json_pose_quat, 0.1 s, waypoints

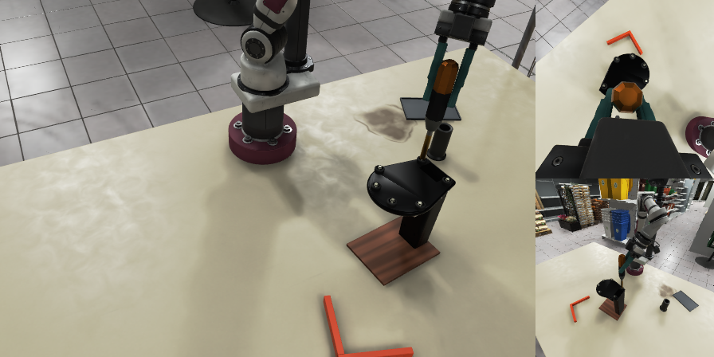R 386 151 347, 32 -39 -86, -78 -63 0, 30. Camera 937 -445 871, -65 32 -69, 42 91 2
{"arm": {"position": [0.386, 0.151, 0.347], "rotation": [0.111, 0.871, -0.414, 0.239], "gripper": 0.030}}

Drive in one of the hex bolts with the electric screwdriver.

{"arm": {"position": [0.386, 0.149, 0.345], "rotation": [0.113, 0.871, -0.414, 0.238], "gripper": 0.000}}
